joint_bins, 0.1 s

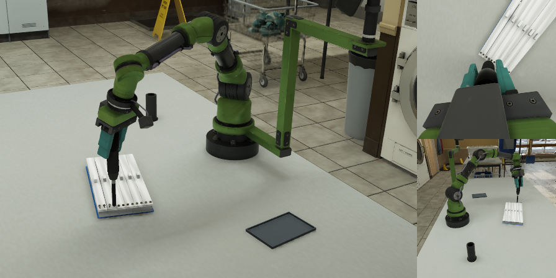R joints -40 41 -19 63 -31 91 60, 490 209 944, 14 -25 -96, -86 -50 0, 36. Camera 950 1445 1538, -47 -79 -40, -87 50 3

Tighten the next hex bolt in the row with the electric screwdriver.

128 128 128 128 128 128 128 0
